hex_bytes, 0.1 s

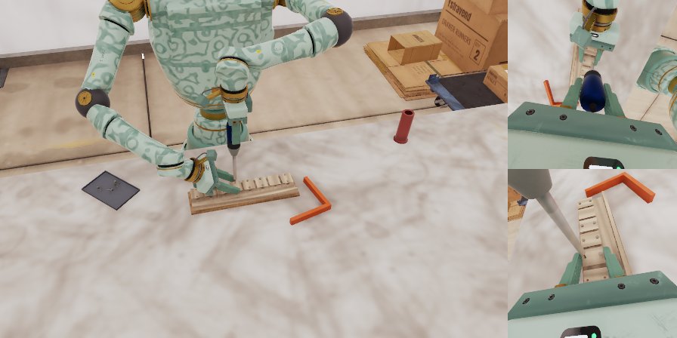R -58 918 903, 79 59 19, 24 0 -97, 40. L -52 742 919, -2 100 0, -23 0 97, 37. Base. Camera 1711, 0 69 73, 100 0 0

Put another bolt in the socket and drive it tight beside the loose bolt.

800800800800800800FEF7F7800807800800800C13800800800
